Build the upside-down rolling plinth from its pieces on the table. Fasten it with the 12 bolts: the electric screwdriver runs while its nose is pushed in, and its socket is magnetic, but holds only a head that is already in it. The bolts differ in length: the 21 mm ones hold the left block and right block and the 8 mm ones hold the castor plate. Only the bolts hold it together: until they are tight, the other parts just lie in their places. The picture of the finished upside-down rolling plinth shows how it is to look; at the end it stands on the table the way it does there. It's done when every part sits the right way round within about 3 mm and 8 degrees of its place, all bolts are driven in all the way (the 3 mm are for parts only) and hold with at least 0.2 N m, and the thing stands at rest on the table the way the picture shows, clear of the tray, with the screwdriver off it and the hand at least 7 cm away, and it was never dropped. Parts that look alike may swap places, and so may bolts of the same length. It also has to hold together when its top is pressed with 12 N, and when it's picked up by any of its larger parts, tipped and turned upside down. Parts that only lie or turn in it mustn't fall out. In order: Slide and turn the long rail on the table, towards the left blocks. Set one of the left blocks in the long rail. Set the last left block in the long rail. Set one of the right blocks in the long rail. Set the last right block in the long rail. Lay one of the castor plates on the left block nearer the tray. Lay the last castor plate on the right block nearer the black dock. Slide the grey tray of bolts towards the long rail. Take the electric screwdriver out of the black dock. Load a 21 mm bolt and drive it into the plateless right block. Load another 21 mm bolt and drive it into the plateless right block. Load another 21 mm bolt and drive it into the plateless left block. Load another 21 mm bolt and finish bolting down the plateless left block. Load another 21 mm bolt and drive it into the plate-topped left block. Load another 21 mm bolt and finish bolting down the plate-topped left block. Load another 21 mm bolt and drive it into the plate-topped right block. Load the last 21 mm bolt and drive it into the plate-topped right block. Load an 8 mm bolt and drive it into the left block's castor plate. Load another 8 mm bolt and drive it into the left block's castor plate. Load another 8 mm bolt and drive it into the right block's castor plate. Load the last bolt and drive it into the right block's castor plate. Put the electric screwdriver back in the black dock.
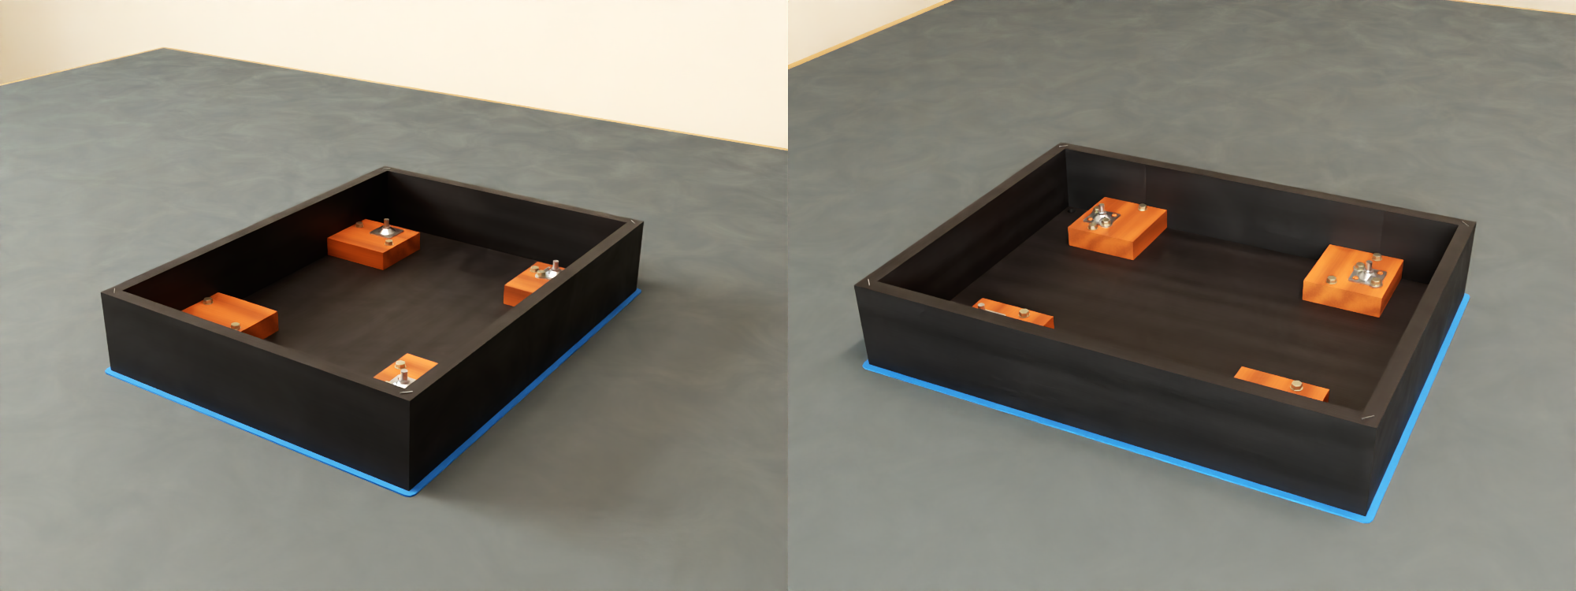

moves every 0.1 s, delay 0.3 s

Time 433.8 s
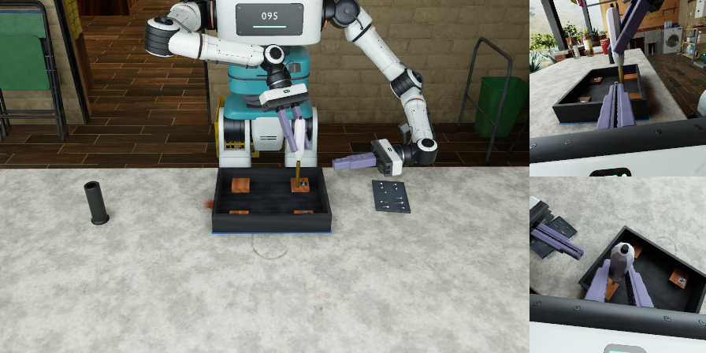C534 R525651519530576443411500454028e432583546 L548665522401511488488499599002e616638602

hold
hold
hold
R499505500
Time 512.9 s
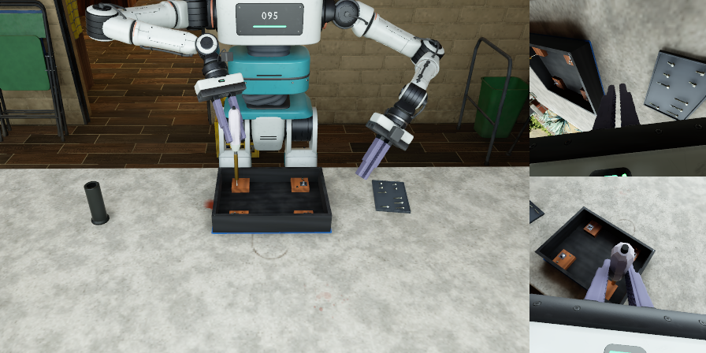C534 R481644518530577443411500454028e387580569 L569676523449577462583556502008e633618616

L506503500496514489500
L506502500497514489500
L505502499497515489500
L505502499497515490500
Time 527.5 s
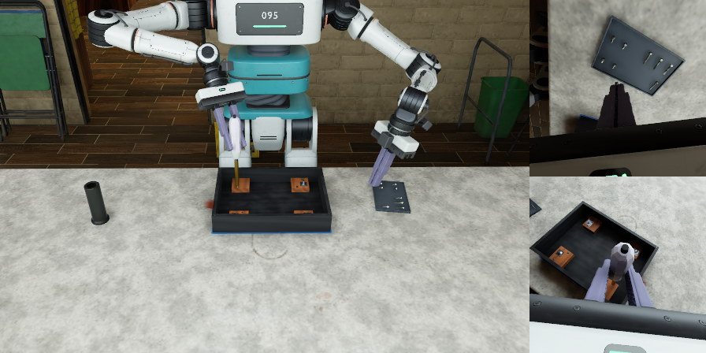C534 R481650518530576443411500454028e387584568 L579682522472596496551511415002e624622593

L494497500506485508500
R499508500 L494498499506484508500
L494497499506484508500
L494497500507485509500
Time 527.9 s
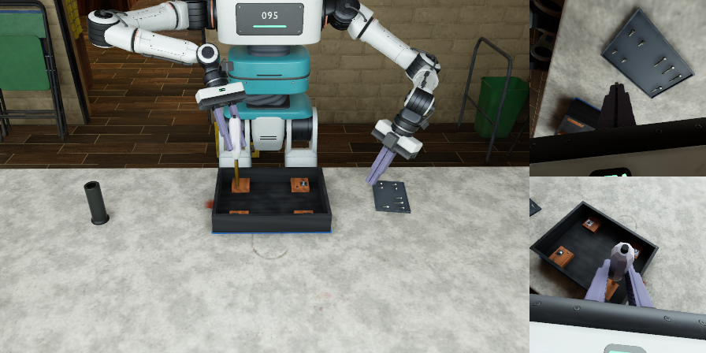C534 R481650518530576443411500454028e387584568 L576681523462592495568524431002e624623596

L494497500507486509500
L494498500508486508500
L495498500508486508500e502499504
R499508500 L494498500508486508500
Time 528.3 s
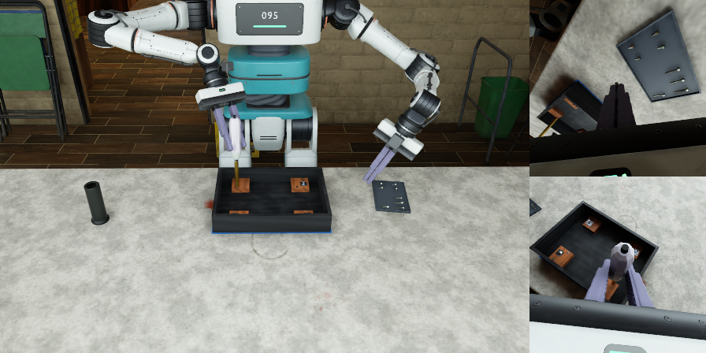C534 R481650518530576443411500454028e387584568 L573679523450586493578542455002e625624598

L494498500509486509500
L494497500510486509500
L494496499510487509500
L494497499510487508500
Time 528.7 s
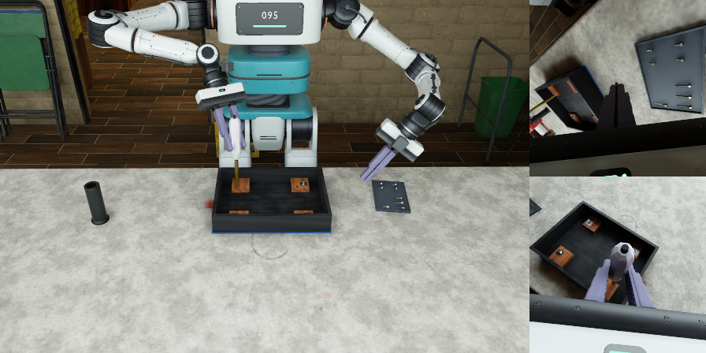C534 R481651518530576443411500454028e387584568 L571678523442581492580555476002e625624600

L495497499510488508500
L495497500510488509500
R499508500 L494497500511488509500
L494497500512488509500
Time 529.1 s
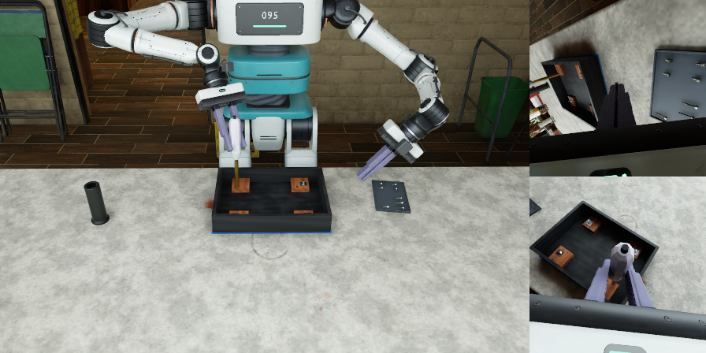C534 R481651518530576443411500454028e387584568 L568676523433574491574567501002e625626601

L494497500512489509500
L494497500512490509500
L495497499512490509500
L495497499512490509500
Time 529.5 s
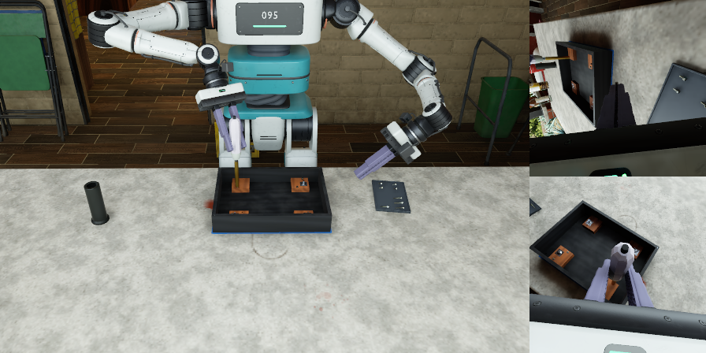C534 R481651518530576443411500454028e387584568 L566675523425566490562574527002e624627602

L495497500513490509500
L495497500514491509500
L495496500513491509500
L495496499513491509500
